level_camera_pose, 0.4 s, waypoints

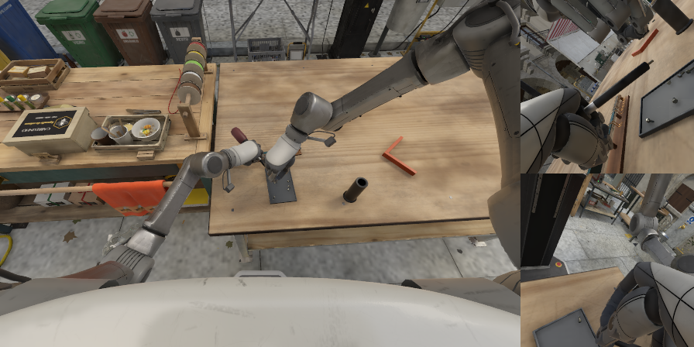R 60 582 346, 0 100 -1, -78 0 -63, 0, tips 19 47 122, 20 56 123, 7 49 68, -11 46 61. L -11 645 463, 22 88 43, -81 41 -42, 0, tips 23 -68 113, 22 -45 68, 6 -43 69, -11 -41 63. Base. Head 0 58. Camera 682, 0 85 53, 100 0 0
R515646336500600499422500437000t500500500i500500500m500500500r500500500 L497661366522588543419541458000t500500500i500500500m500500500r500500500 B500500500 E500500

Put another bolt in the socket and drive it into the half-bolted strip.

R514646342501600495406499467020t496478500i497520500m500499511r500497510 L489651373513583554414536464000t501497498i500501500m499496497r500498499
